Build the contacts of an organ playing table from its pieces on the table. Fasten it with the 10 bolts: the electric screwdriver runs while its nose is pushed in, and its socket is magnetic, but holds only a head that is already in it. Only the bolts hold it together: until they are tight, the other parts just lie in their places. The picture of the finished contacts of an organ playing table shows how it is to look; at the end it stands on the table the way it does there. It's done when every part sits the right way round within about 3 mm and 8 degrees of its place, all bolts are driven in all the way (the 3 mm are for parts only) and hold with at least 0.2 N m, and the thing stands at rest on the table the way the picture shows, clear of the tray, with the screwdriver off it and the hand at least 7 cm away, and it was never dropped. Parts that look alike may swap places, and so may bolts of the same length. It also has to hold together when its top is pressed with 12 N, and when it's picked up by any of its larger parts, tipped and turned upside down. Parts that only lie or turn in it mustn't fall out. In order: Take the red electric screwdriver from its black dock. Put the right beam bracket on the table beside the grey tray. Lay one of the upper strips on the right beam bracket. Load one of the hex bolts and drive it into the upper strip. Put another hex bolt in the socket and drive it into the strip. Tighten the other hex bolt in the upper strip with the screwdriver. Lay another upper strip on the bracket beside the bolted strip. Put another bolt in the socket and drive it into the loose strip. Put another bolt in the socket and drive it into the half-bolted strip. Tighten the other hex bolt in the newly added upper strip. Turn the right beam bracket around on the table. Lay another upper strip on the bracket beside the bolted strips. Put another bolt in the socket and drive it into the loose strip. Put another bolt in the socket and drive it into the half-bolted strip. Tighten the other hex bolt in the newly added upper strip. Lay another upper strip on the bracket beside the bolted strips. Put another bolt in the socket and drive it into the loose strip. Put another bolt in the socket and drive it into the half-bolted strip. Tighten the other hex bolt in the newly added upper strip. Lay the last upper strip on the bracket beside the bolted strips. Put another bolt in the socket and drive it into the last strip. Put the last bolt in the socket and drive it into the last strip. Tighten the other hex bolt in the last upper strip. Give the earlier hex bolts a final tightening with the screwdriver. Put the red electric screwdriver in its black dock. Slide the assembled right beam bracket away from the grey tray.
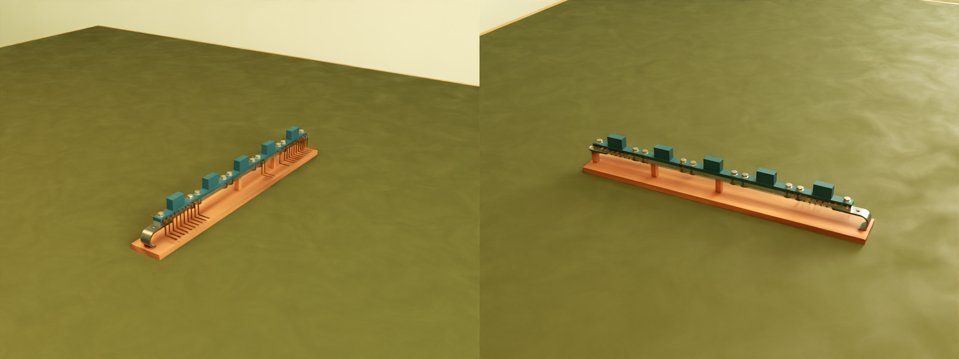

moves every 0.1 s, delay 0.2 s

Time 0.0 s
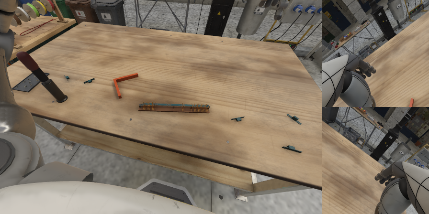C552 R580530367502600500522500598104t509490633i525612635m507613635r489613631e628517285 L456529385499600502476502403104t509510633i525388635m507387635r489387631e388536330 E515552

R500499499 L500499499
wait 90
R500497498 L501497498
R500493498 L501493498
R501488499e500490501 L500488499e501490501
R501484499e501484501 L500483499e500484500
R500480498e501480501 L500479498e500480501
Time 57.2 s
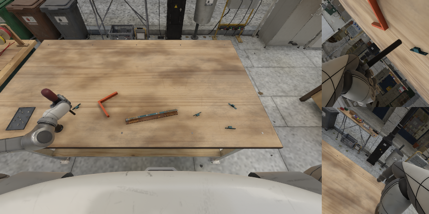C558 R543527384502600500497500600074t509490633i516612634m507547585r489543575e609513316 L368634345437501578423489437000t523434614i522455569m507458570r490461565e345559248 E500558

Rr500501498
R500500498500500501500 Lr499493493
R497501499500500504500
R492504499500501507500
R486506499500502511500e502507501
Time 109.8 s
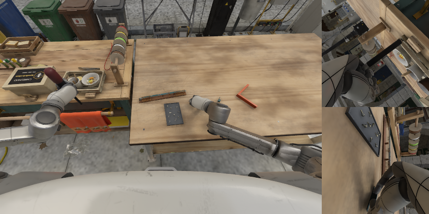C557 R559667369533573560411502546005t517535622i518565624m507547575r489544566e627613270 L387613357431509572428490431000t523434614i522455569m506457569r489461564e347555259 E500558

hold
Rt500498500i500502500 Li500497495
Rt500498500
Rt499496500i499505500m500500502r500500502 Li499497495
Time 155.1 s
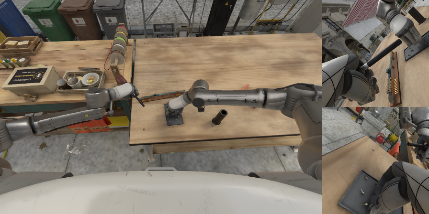C557 R520669347499600501401500487000t518543622i519559623m507547580r489544571e617585314 L466652370528586542421546460000t523433614i522455568m506457569r489460564e368594286 E500558

Rt501504498i501496498m500500499r500500499 Lr499493493
Rt501505498i501495498m500500496r500500497
hold
Rt501506498i501495498m500500496r500500497
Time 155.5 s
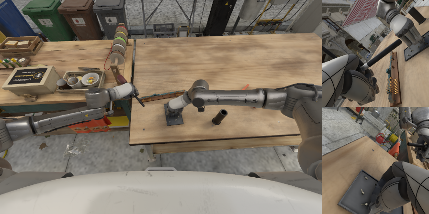C557 R520669347500600501401500487000t519545622i520557623m507547579r489544571e617585314 L466652370528586542421546460000t523433614i522455568m506457569r489460564e368594286 E500558

Rt501507497i501494497m500500497r500500497
R501500499t501507497m500500497r500500497
R501498499t501507497m500500497r500500497
R501497499t501507497m500500497r500501497
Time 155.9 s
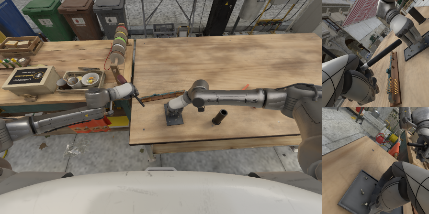C557 R520669347500600501401500487000t519545622i520557623m507547574r489544567e617585314 L466652370528586542421546460000t523433614i522455568m506457569r489460564e368594286 E500558

R500495499t501507497m500500497r500501497
R500493499t501507497m500500497r500501497
R500493499t501507497m500500497r500501497 Lr500493492
R500493499t501507497m500501498
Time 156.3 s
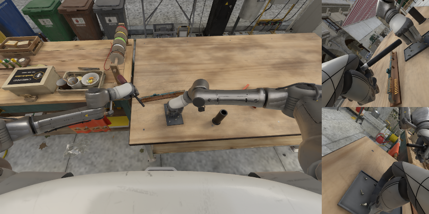C557 R520667347500600501401500487000t519545622i520557623m507547571r489545563e617585314 L466652370528586542421546460000t523433614i522455568m506457569r489460564e368594286 E500558

R501494499m500501498r500501499
R501496499r500501499
Lm499491497
hold
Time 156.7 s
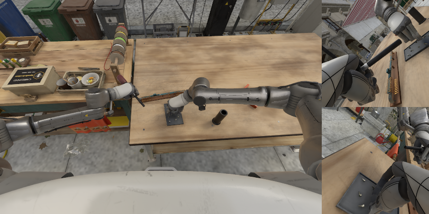C557 R520665347500600501401500487000t519545622i520557623m507548568r489546561e618584314 L466652370528586542421546460000t523433614i522455569m506457569r490461564e368594286 E500558

hold
hold
Lm500492496
Li500498496r499493493
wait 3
Lr499492494
R500494498500498500500 L504499500500500501500
R500487496500495500500 L509500501i500499496
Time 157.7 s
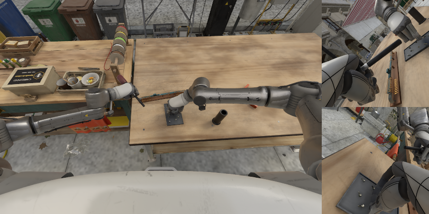C557 R520665347500600501401500487000t519545622i520557623m507548567r489546560e618583314 L466652370528586542421546460000t523433614i522455568m506457570r490461564e368594286 E500558

R500477493500488500500 L518502502
R499468489500479500500 L527505504
R495465488499472500500 L533507505501500501500m500492495
R492469489499469500500 L536507505r499493493
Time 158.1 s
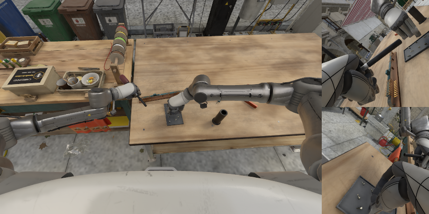C557 R520660345500600502402500478000t519545622i520557623m507548567r489546560e618579316 L470653371528586542420545460000t523433614i522455568m506457570r489460564e370595289 E500558

R490476493499474500500 L538506503500500501500
R491485498499482500500 L537507500i499499496e527511519
R494492499499490499500 L534506497
R498496499499496499500 L530506494
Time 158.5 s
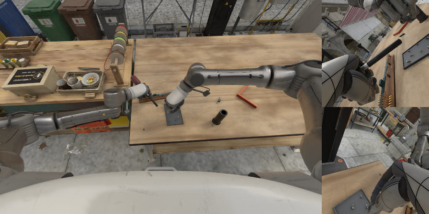C557 R517647341498600502419500441000t519545622i520556623m507548567r489546560e613570324 L486657373527586542420545460000t523433614i522455568m506457569r489460564e381602296 E500558

L524504493501500501500m501492496
L515503492
L507501493
L503500495m500492496r500493492
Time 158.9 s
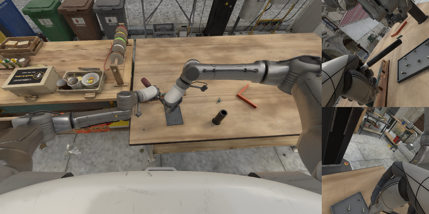C557 R516645341499600500425500434000t519545622i520556623m507548567r489546560e609569326 L499661372527586543420544460000t523433614i522455568m506457569r489460564e390608300 E500558

hold
hold
hold
Li500498496
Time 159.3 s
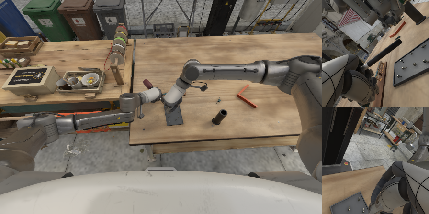C557 R516645341499600500425500434000t519545622i520556623m507548567r489546560e609570326 L501662370526586543420544460000t523433614i522455568m506457569r490461564e391609299 E500558

hold
hold
Lm499492496
hold
Lr499493493
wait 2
Lr499492494
R501501499
R502504499 Li500499497
R503508500
R503511500e498504500
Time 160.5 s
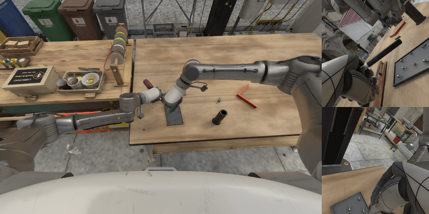C557 R516646341499600500425500434000t519545622i520556623m507548567r489546560e609570326 L501662370526586543420544460000t523433614i522455568m506457569r489460564e391609299 E500558

R502513501
R501511501 Lr499493493
R500508501
R499505501
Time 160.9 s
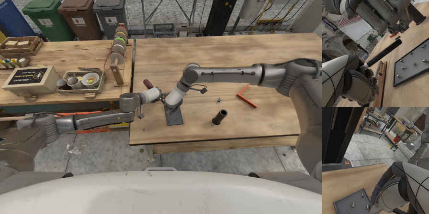C557 R517651342499600500425499434000t519545622i520556623m507548567r489546560e609572326 L501662370526586543420544460000t523433614i522455568m506457569r489460564e391609299 E500558

Lm501492496
R500500499
hold
hold
hold
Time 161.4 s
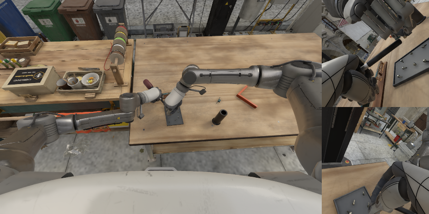C557 R517653343499600500425499434000t519545622i520556623m507548567r489546560e608573326 L501662370526586543420544460000t523433614i522455568m506457569r489460564e391609299 E500558

hold
hold
Lm499492496
Lr500493492
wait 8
Lr499493493
hold
hold
hold
R500500499500501501500
R498499501501507502500 Lm500491496r499492494
R497499503500512504500
R497498503499514504500
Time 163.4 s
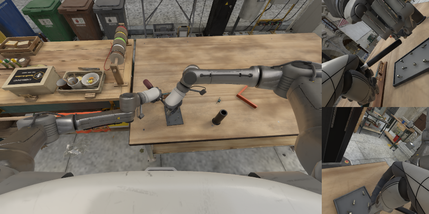C557 R517653343498600500423499436000t519545622i520556623m507548567r489546560e608574325 L501662370526586543420544460000t523433614i522455568m506457569r490461564e391609299 E500558

R498498503497513502500
R498499501
R497499501500502500500 L500498499
Lm501492496r499493493
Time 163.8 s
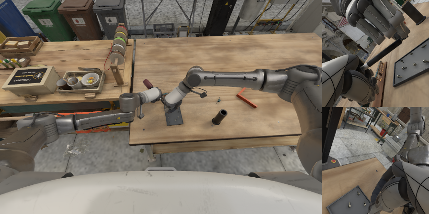C557 R515653344494600498413494451000t519545622i520556623m507548567r489546560e611575323 L501661370526586543420544460000t523433614i522455568m506457569r489460564e391609299 E500558

R498499500
R499498500
hold
R499499499 Lm500492496
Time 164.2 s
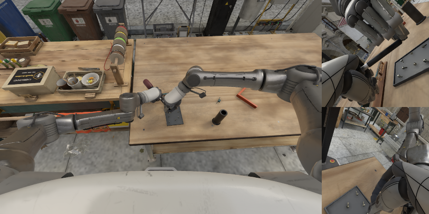C557 R514653345495600499413494452000t519545622i520556623m507548567r489546560e611575323 L501662370526586543420544460000t523433614i522455569m506457569r489460564e391609299 E500558

R498499499
hold
R499498499501498500500
R499498499502493500500 Li499498496m499492496
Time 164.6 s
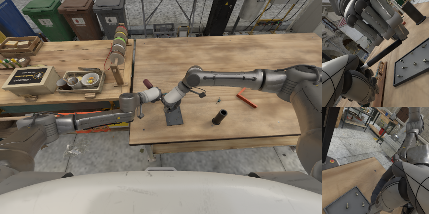C557 R514653345495600499413495452000t519545622i520556623m507548567r489546560e611575323 L501661370527586543420544460000t523433614i522455568m506457569r489460564e391609299 E500558

R499499499504488499500 Lr500493492
R500499500505486499500
R500499500505486499500e489495508
R499499500503490499500
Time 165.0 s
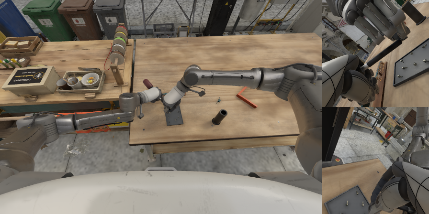C557 R514653345495600502419497441000t519545622i520556623m507548567r489546560e609575324 L500661370527586543420544460000t523433614i522455568m506457569r489460564e391609299 E500558

R498499501502495500500
R498498502500500500500
R498498502499503500500
R497498502 L502498497
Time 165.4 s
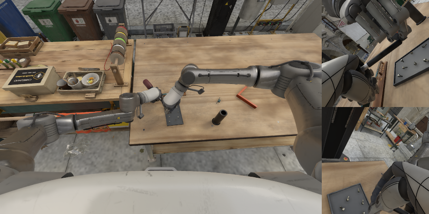C559 R513655339495600505427500432000t519545622i520556623m507548567r489546560e606576320 L499664364527586543420544460000t523433614i522455568m505457569r490461564e390611293 E500558

R497498503 Li500498496r499493493
R497497503 Lm501492496
R497497502t502505498i501495498
R497497502m500500501r500500501
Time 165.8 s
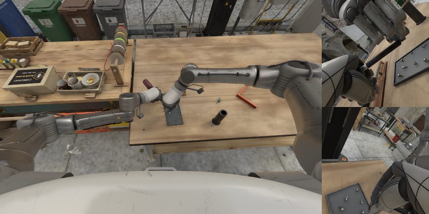C557 R513653346496600504425499434000t519545622i520557623m507548567r489546560e606574326 L500662371527587542420544460000t523433614i522455568m505457569r489461564e391609299 E500558

Rm500500502r500500502
R497498502t502505498
R498499502t502506498i501493496
Rr500500499 Li501498497m500492496
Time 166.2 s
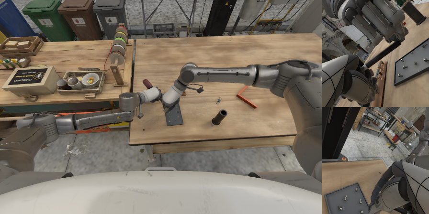C557 R513652347496600504425500434000t519545622i520557624m507548569r489546561e606574327 L500662371527587542420544460000t523433614i522455568m506457569r489461564e391609299 E500558

R498499501m500500499
R499500499i500495498
R501500496t500504499
R503501495t500505498
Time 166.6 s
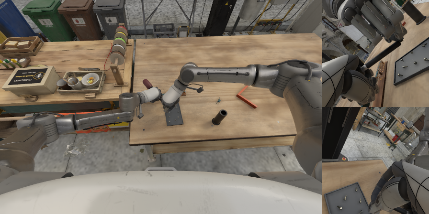C557 R513652347496600504425499434000t519547621i520556623m507548569r489546561e606574327 L500662371527586542420544460000t523433614i523455569m506457569r489461564e391609299 E500558

R504501495t500505498i501495497
R504502494t500505498 Li499499496
R505503493t500505498
R505502494t500505498
